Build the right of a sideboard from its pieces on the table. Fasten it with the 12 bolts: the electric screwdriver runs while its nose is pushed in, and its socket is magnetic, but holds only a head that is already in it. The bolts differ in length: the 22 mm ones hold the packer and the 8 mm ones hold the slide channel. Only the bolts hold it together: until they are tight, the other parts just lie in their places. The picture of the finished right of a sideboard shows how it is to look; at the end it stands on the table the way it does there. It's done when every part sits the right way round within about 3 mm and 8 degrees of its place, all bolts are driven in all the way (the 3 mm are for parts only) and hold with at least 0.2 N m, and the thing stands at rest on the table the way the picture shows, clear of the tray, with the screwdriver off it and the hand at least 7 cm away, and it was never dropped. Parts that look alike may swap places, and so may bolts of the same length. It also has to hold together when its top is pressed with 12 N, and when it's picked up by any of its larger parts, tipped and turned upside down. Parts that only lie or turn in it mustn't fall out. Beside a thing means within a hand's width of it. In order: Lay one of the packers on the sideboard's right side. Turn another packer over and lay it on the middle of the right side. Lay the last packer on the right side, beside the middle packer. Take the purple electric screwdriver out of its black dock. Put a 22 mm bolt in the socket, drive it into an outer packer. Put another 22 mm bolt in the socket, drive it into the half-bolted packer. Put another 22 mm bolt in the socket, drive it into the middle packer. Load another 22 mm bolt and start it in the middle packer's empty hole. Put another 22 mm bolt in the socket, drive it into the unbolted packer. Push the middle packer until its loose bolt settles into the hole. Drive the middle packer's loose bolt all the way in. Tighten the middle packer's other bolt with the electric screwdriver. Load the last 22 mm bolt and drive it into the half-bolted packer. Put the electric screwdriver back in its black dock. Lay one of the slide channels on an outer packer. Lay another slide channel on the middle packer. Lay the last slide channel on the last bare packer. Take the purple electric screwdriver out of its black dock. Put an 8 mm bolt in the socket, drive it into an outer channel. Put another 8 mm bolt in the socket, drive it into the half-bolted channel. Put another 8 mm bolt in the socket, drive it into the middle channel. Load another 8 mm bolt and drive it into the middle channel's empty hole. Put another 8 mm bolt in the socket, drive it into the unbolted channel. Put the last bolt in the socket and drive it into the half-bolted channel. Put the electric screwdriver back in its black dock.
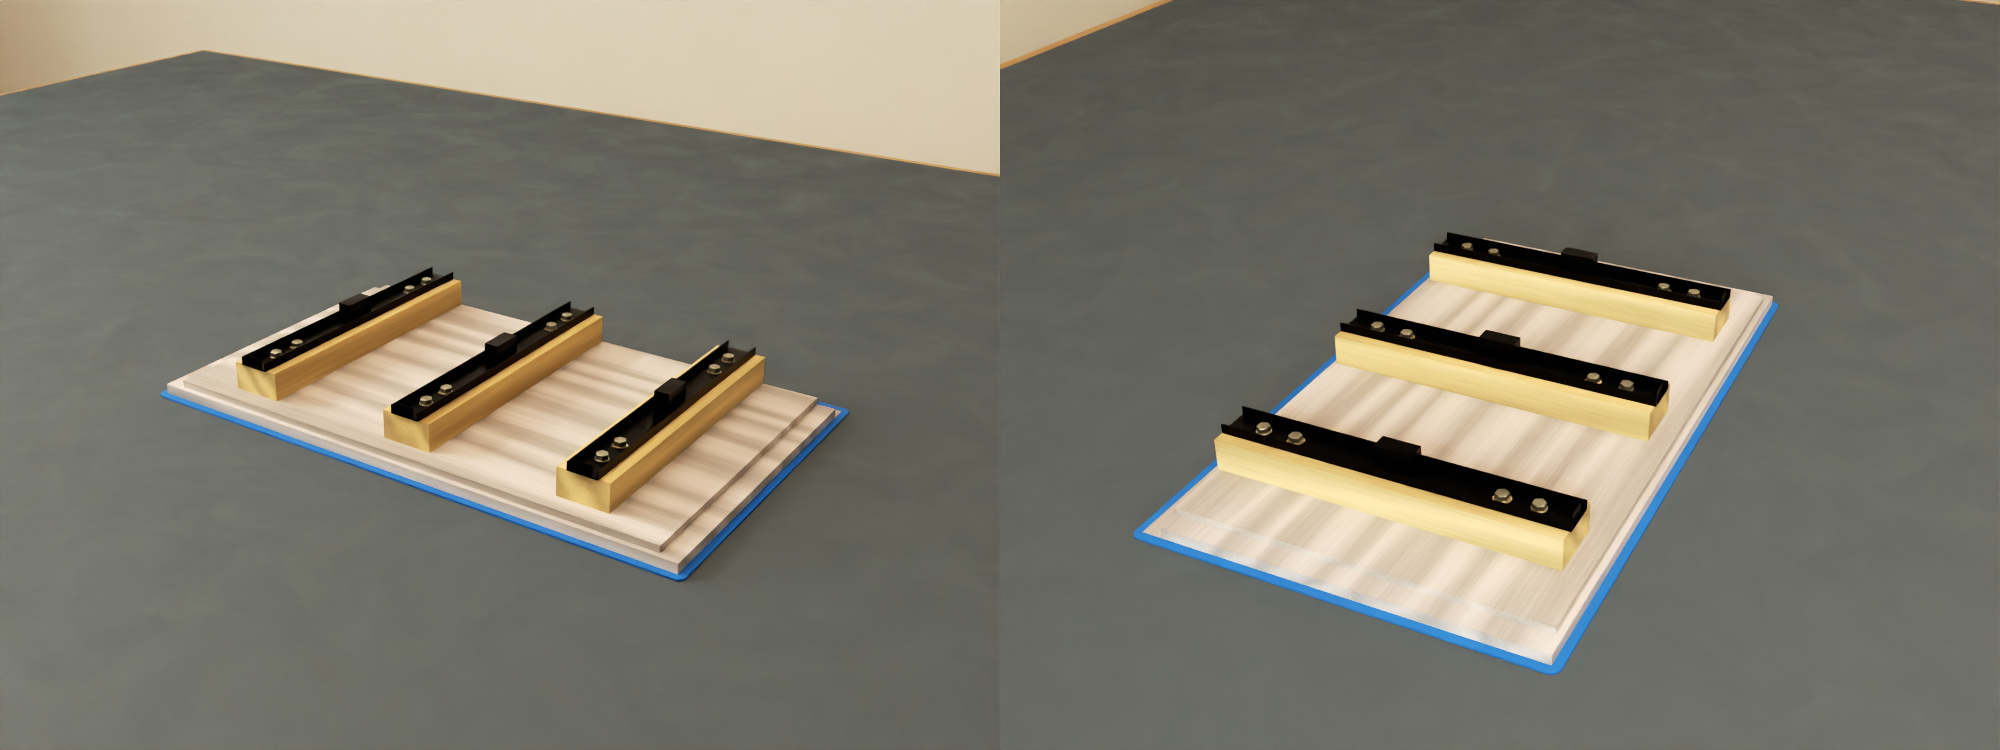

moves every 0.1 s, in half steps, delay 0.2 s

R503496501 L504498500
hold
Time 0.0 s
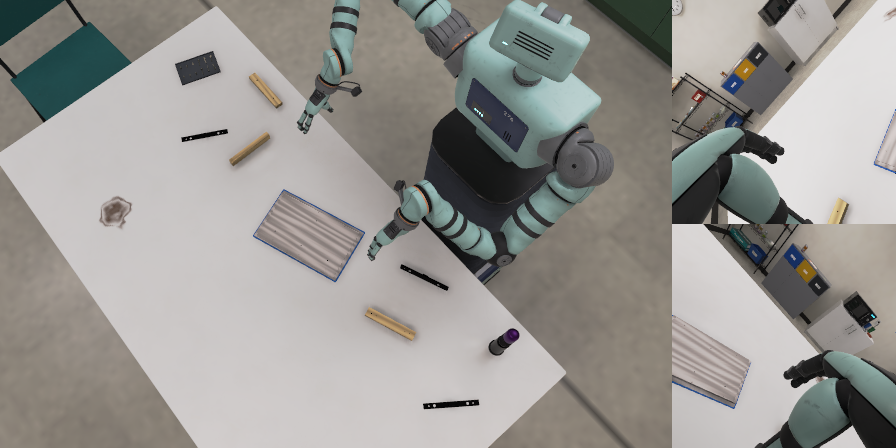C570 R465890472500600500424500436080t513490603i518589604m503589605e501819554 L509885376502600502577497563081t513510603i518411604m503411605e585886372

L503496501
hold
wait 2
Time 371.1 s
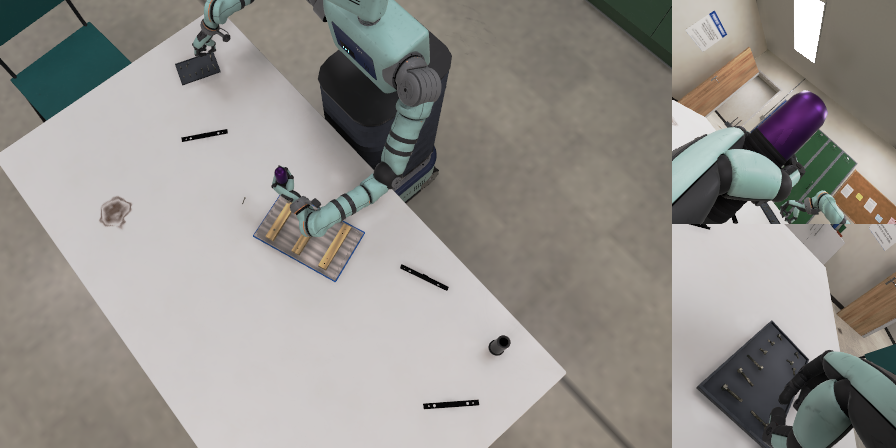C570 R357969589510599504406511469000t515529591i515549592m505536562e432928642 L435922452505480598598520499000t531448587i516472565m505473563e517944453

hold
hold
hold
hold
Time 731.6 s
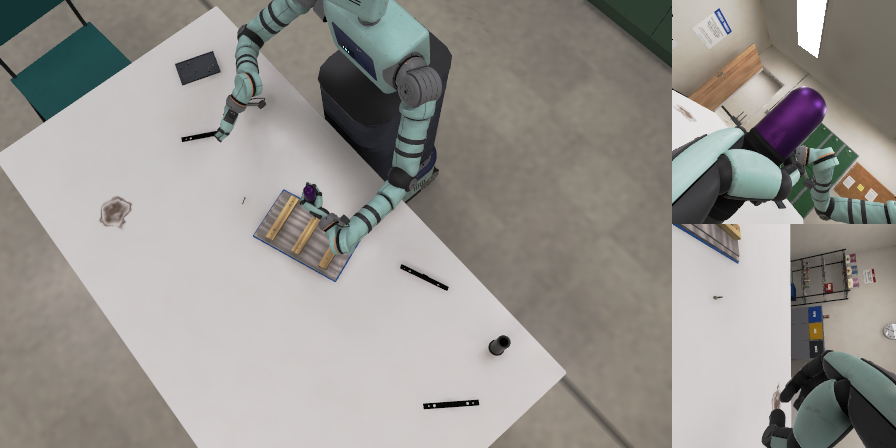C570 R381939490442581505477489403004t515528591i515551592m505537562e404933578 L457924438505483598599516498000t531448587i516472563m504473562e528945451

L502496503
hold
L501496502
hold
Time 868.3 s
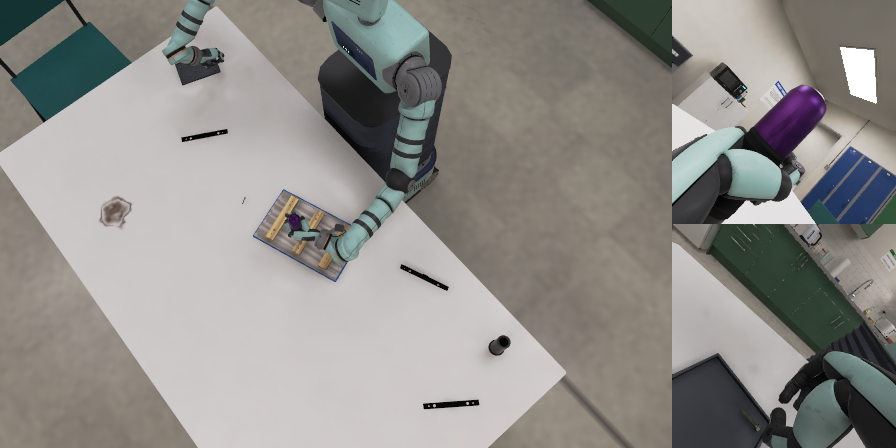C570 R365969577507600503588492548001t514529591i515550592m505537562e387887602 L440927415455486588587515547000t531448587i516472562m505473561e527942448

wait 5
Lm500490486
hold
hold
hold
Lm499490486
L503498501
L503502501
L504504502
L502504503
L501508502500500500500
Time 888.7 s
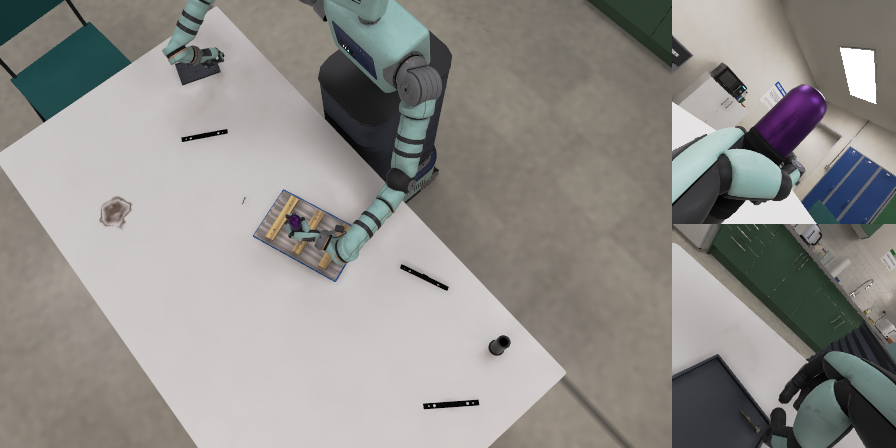C570 R365969577507600503588492548001t514529591i515550592m505537562e387887602 L440929415454485588587515548000t531448587i516472562m505473561e527942448

hold
hold
hold
hold
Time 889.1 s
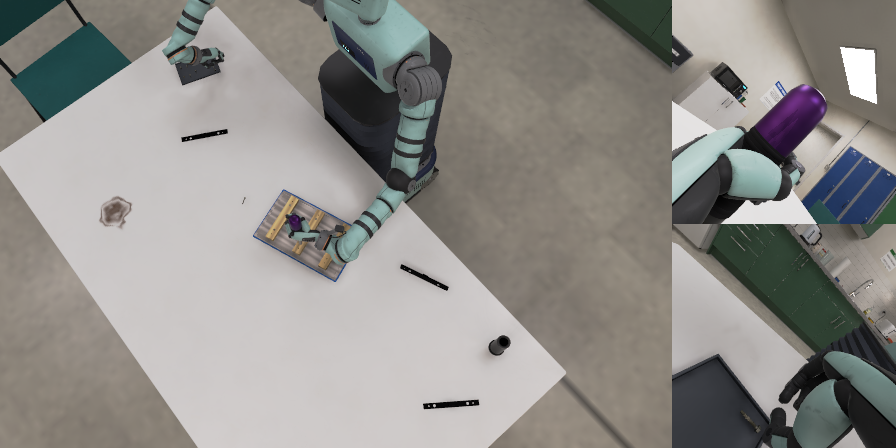C570 R365969577507600503588492548001t514529591i515550592m505537562e387887602 L440929415454485588587515547000t531448587i516472562m505473561e527942447

hold
hold
hold
hold
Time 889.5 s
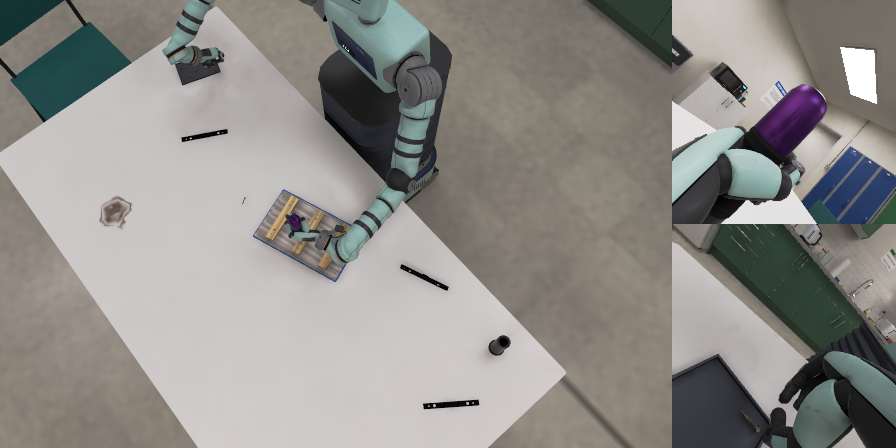C570 R365969577507600503588492548001t514529591i515550592m505537562e387887602 L440929415454485588587515547000t531448587i516472562m505473561e527942447

hold
hold
hold
hold
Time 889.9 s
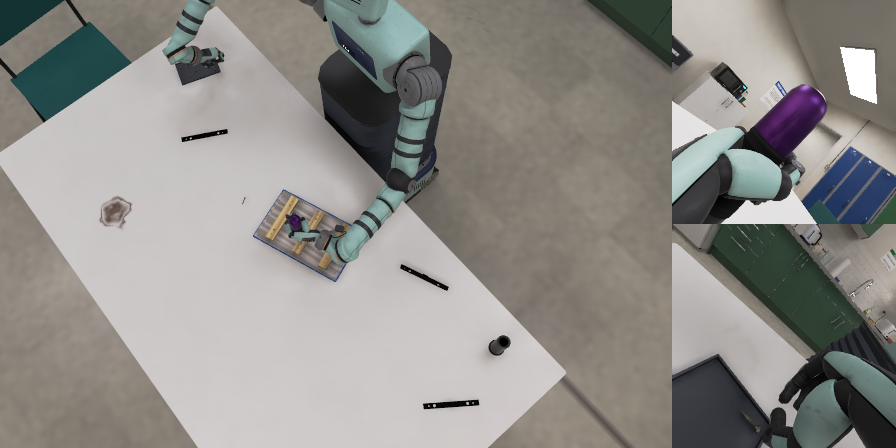C570 R365969577507600503588492548001t514529591i515550592m505537562e387887602 L440929415454485588587515547000t531448587i516472562m505473561e527942447

hold
hold
hold
hold
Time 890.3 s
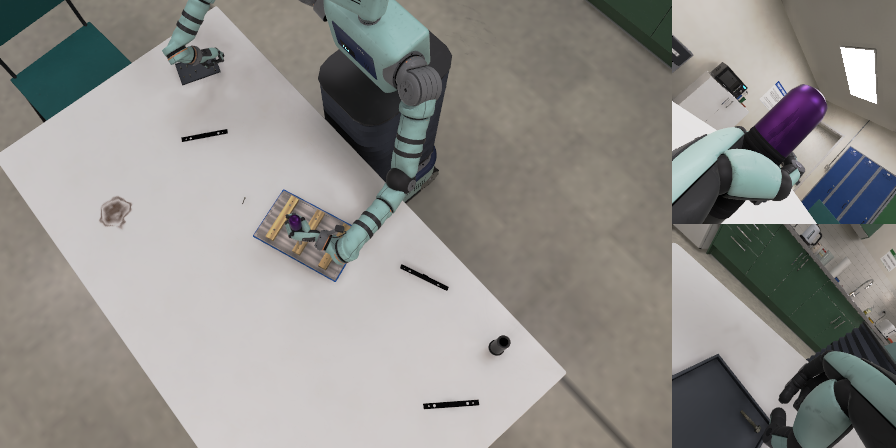C570 R365969577507600503588492548001t514529591i515550592m505537562e387887602 L440929415454485588587515547000t531448587i516472562m505473561e527942447

hold
L501508502
hold
Li501490479
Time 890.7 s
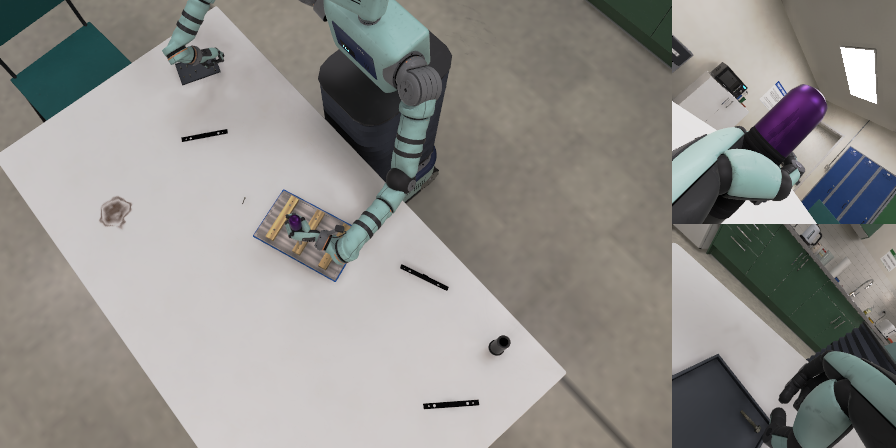C570 R365969577507600503588492548001t514529591i515550592m505537562e387887602 L440929415454485588587515547000t531448587i516472562m505473561e527942448

hold
hold
hold
hold
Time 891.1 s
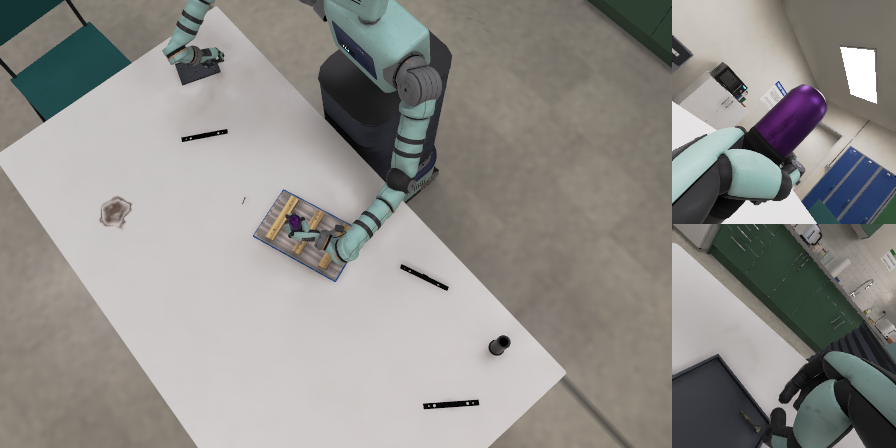C570 R365969577507600503588492548001t514529591i515550592m505537562e387887602 L440929416454485588587515547000t531448587i516472562m505473561e527942448

hold
hold
hold
L503510501
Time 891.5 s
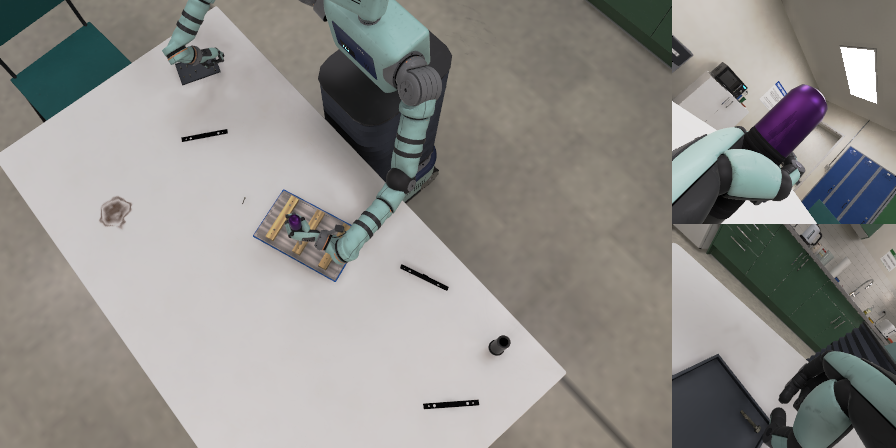C570 R365969577507600503588492548001t514529591i515550592m505537562e387887602 L440929416454485588587515547000t531448587i516472562m505473561e527942448

hold
L503508501
hold
hold
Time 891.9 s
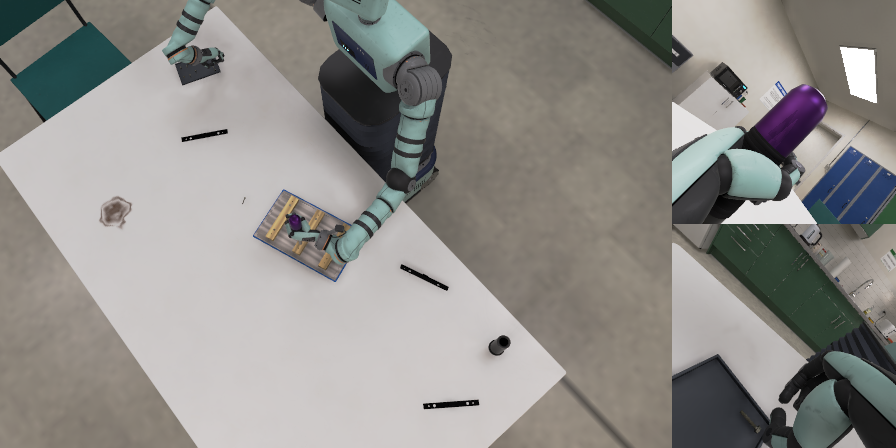C570 R365969577507600503588493548001t514529591i515550592m505537562e387887602 L440929416454486588587515547000t531448587i516472562m505473561e527942448

hold
hold
hold
hold
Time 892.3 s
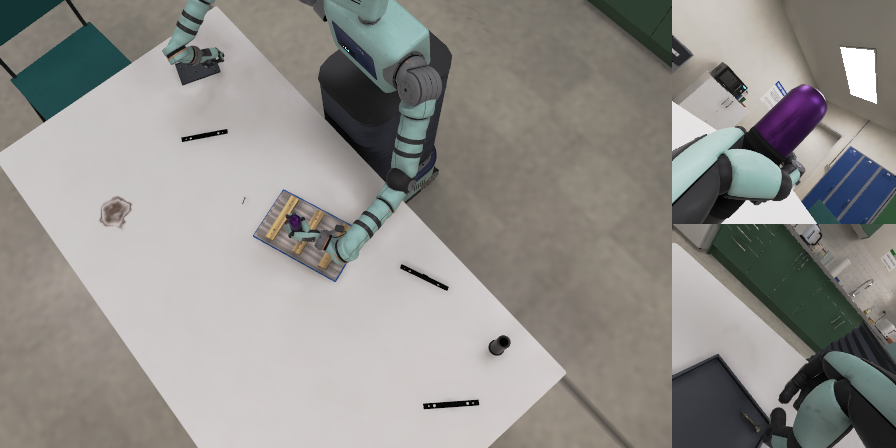C570 R365969577507600503588493548001t514529591i515550592m505537562e387887602 L440929415454485588587515547000t531448587i516472562m505473561e527942448

L501510502
hold
hold
hold
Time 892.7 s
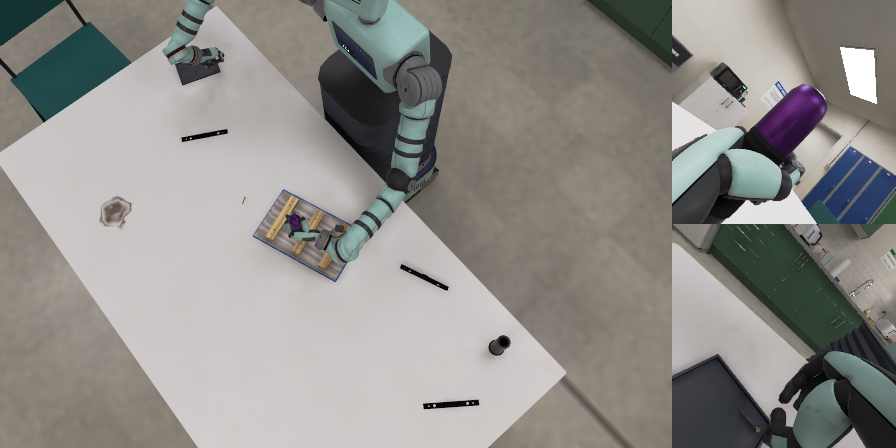C570 R365969577507600503588493548001t514529591i515550592m505537562e387887602 L440929416454486588587515547000t531448587i516472562m505473561e527942448

hold
hold
hold
hold
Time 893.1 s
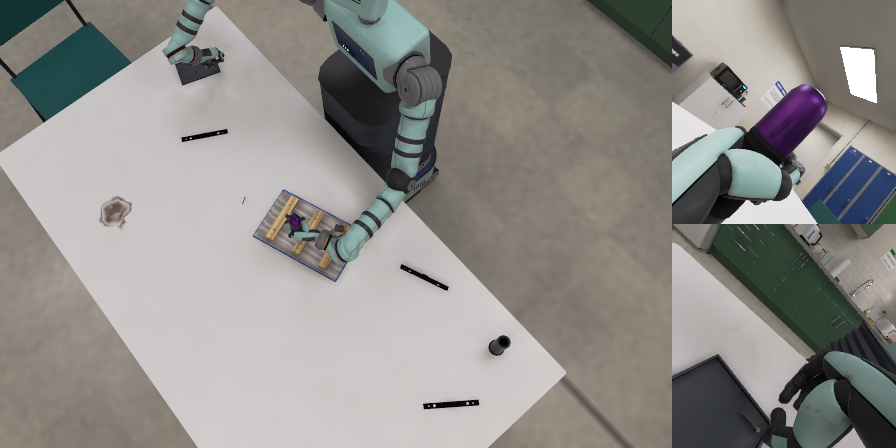C570 R365969577507600503588492548001t514529591i515550592m505537562e387887602 L440929416454486588587515547000t531448587i516472562m505473561e527942448

hold
hold
hold
hold
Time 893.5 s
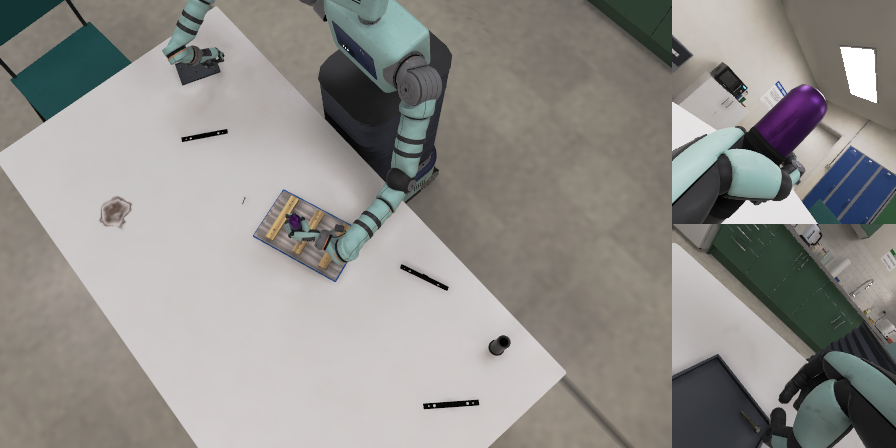C570 R365969577507600503588493548001t514529591i515550592m505537562e387887602 L440929416454486588587515547000t531448587i516472562m505473561e527942448

hold
hold
hold
hold
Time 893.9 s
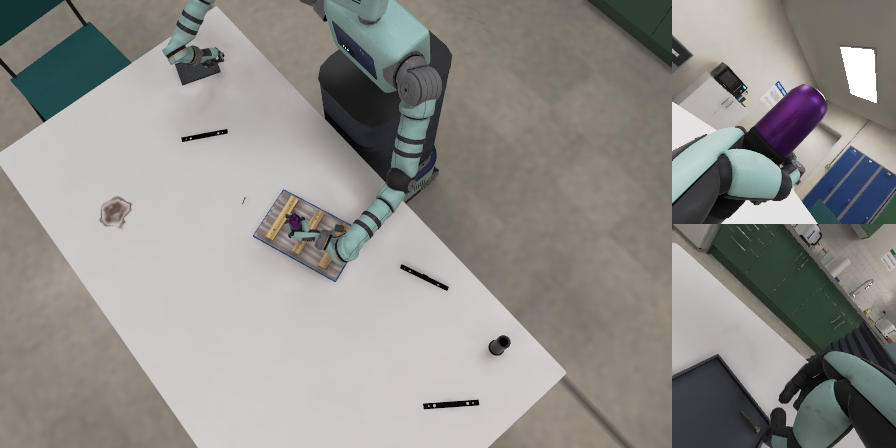C570 R365969577507600503588493548001t514529591i515550592m505537562e387887602 L440929416454486588587515547000t531448587i516472562m505473561e527942448

hold
hold
L502508499
L502502499
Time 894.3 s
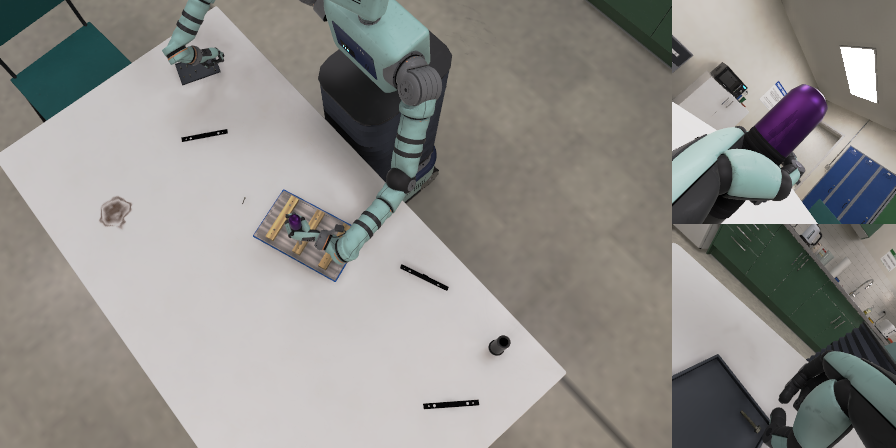C570 R365969577507600503588493548001t514529591i515550592m505537562e387887602 L440929416454486588587515547000t531448587i516472562m505473561e527942448

L503496501
hold
hold
hold
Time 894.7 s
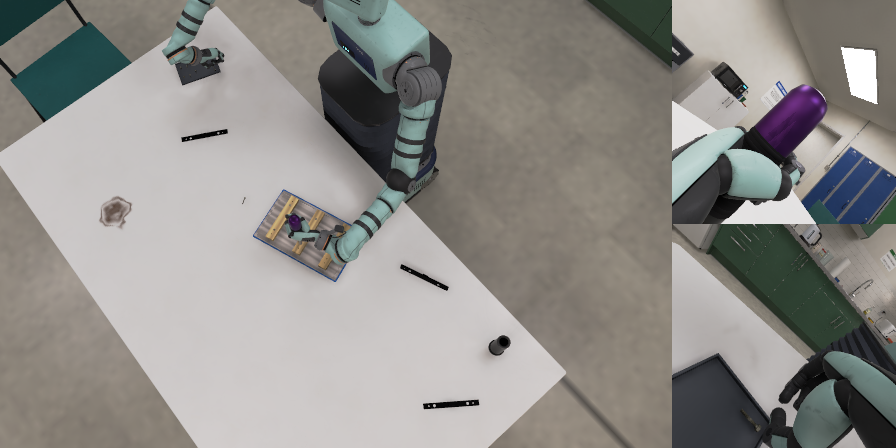C570 R365969577507600503588492548001t514529591i515550592m505537562e387887602 L440929415454485588587515548000t531448587i516472562m505473561e527942448

hold
hold
hold
hold
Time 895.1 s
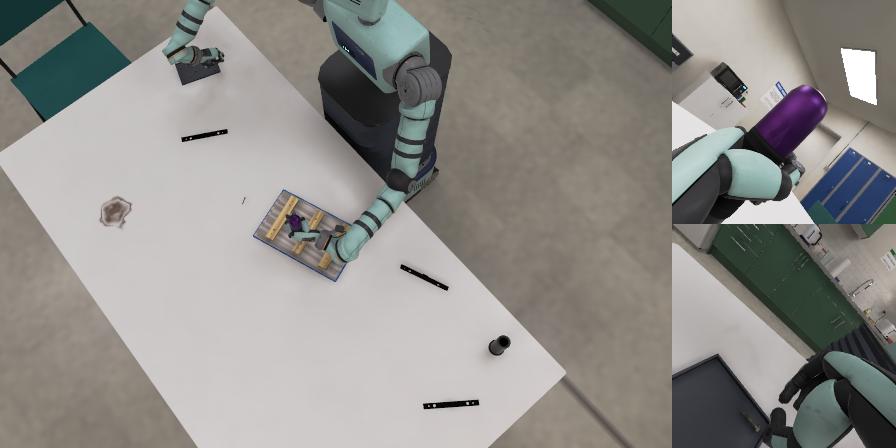C570 R365969577507600503588492548001t514529591i515550592m505537562e387887602 L440929415455484588587515548000t531448587i516472562m504473561e527942448

hold
Li501490480
hold
hold
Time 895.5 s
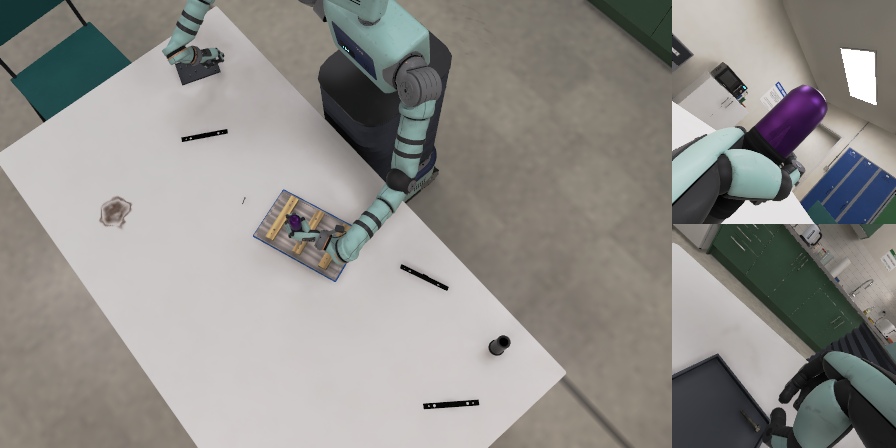C570 R365969577507600503588492548001t514529591i515550592m505537562e387887602 L440929415455484588587515548000t531448587i516472562m504473561e527942448

hold
Lm501489486
hold
hold
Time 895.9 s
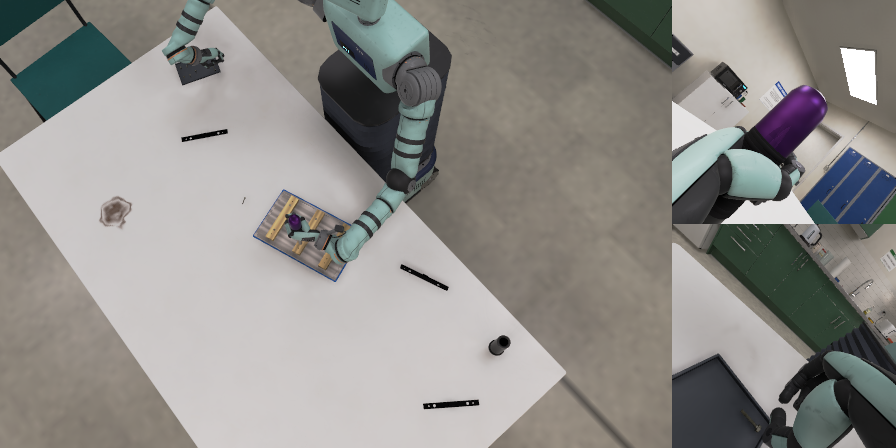C570 R365969577507600503588492548001t514529591i515550592m505537562e387887602 L440929415455484588587515548000t531448587i516472562m505473561e527942448

hold
hold
hold
L501502502
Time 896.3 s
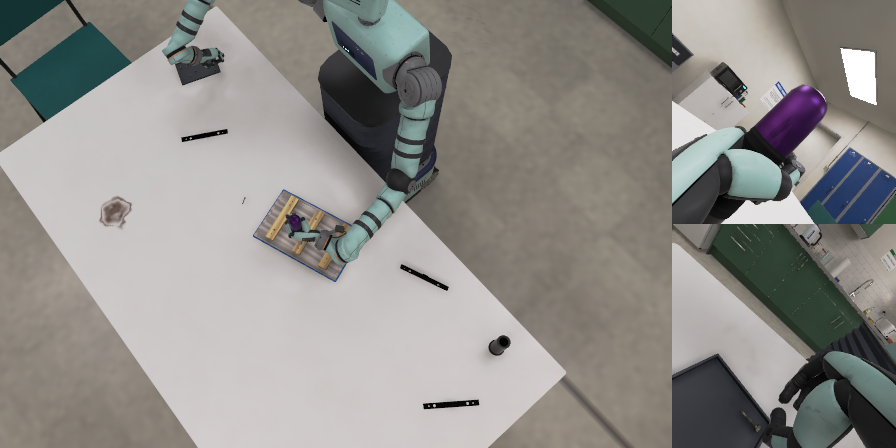C570 R365969577507600503588492548001t514529591i515550592m505537562e387887602 L440929415455484588587515547000t531448587i516472562m505473561e527942448

L501506502
L501506502
L501506502
L504506502m500490486
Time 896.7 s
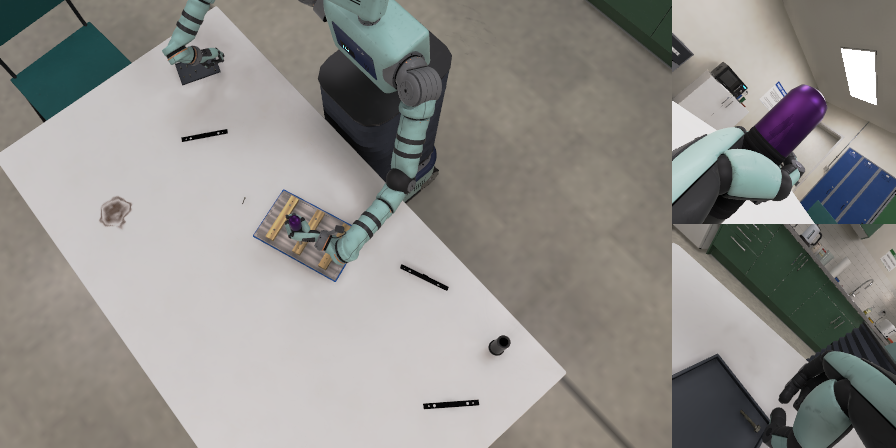C570 R365969577507600503588492548001t514529591i515550592m505537562e387887602 L440929415455484588587515548000t531448587i516472562m505473561e527942448

L505508502
hold
L500510500m499490486
hold
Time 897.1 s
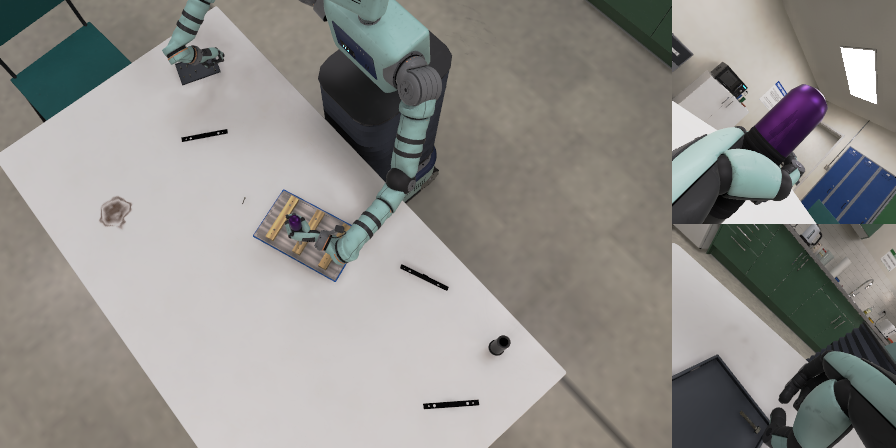C570 R365969577507600503588493548001t514529591i515550592m505537562e387887602 L440929415455485588587515547000t531448587i516472562m505473561e526941447

hold
L503510501508500502500
hold
L502508499
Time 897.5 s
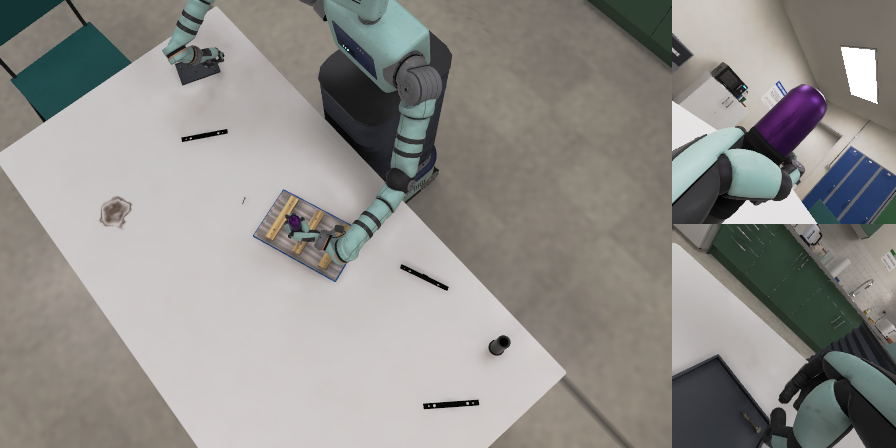C570 R365969577507600503588492548001t514529591i515550592m505537562e387887602 L440929415454485588587515548000t531448587i516472562m504473561e526941447

hold
L503508501
hold
hold
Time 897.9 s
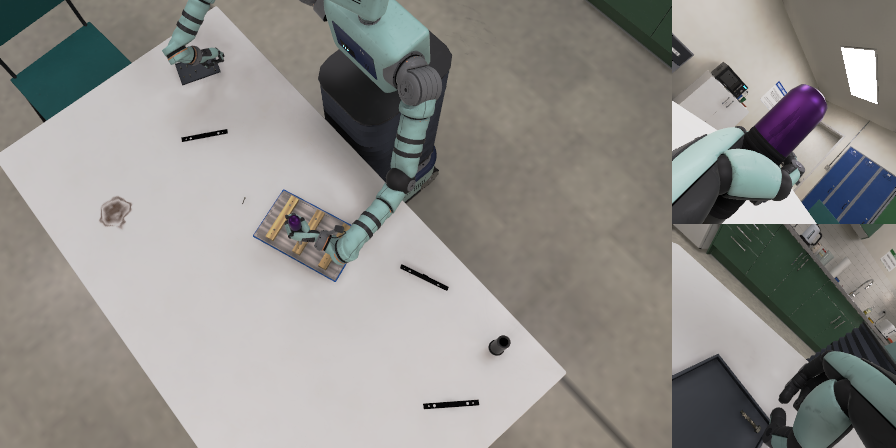C570 R365969577507600503588492548001t514529591i515550592m505537562e387887602 L440929415454485588587515548000t531448587i516472562m504473561e527942447

hold
hold
hold
Lm500490486
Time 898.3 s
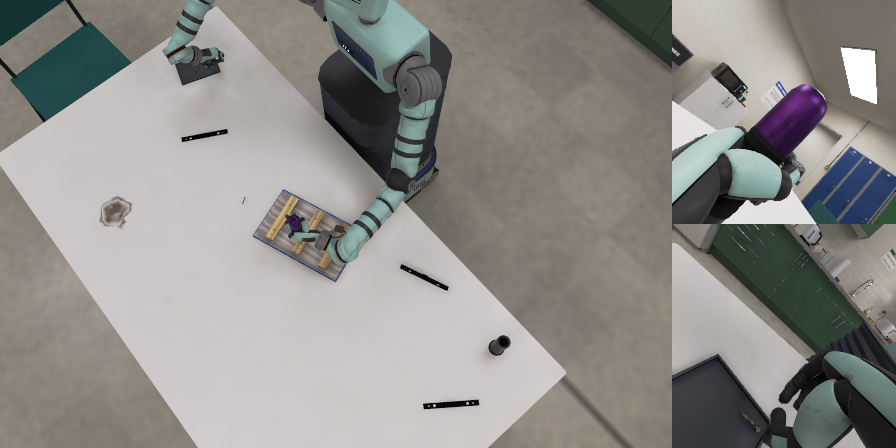C570 R365969577507600503588493548001t514529591i515550592m505537562e387887602 L440929415454485588587515548000t531448587i516472562m504473561e527942447

hold
Li501490479
L503510501
hold
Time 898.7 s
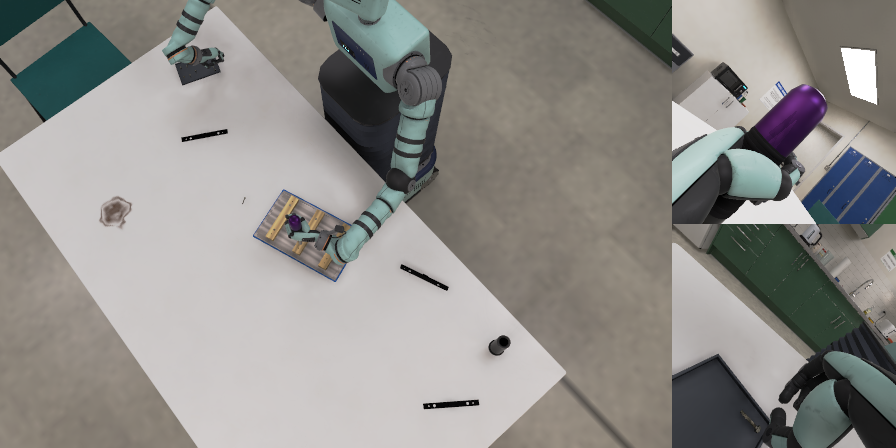C570 R365969577507600503588492548001t514529591i515550592m505537562e387887602 L440929415454485588587515548000t531448587i516472562m504473561e527942447

hold
hold
L500508500
hold
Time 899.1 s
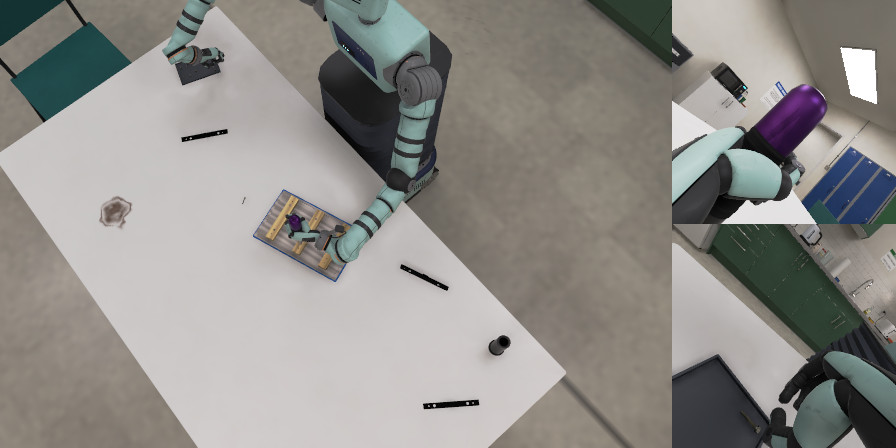C570 R365969577507600503588493548001t514529591i515550592m505537562e387887602 L440929415454485588587515548000t531448587i516472562m504473561e527942447

hold
hold
hold
hold
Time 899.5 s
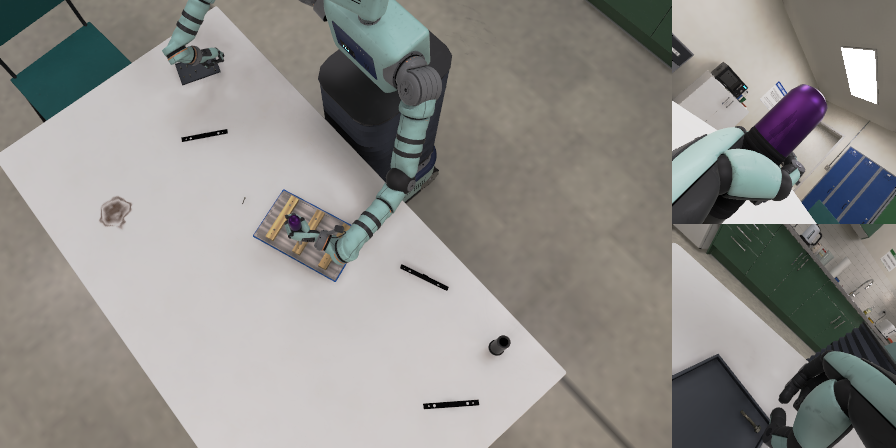C570 R365969577507600503588492548001t514529591i515550592m505537562e387887602 L440929415454485588587515548000t531448587i516472562m504473561e526942447

L503510501m501490486
hold
L503508501
hold
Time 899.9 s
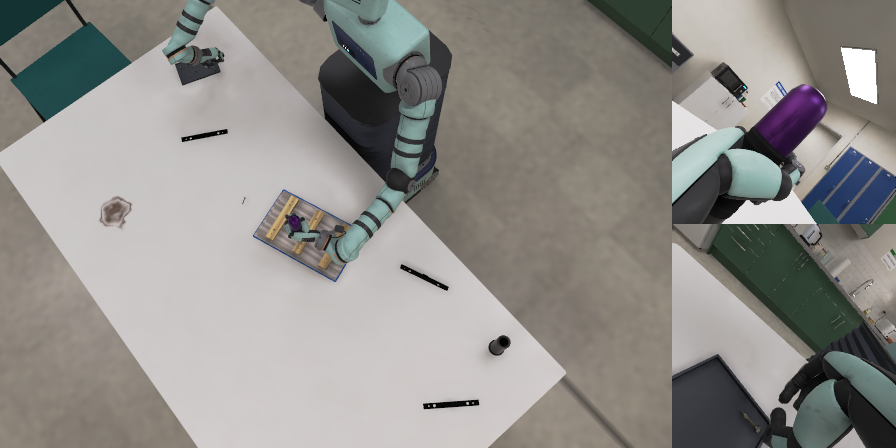C570 R365969577507600503588493548001t514529591i515550592m505537562e387887602 L440929415454485588587515548000t531448587i516472562m505473561e526942447

hold
Lm500490486
hold
hold
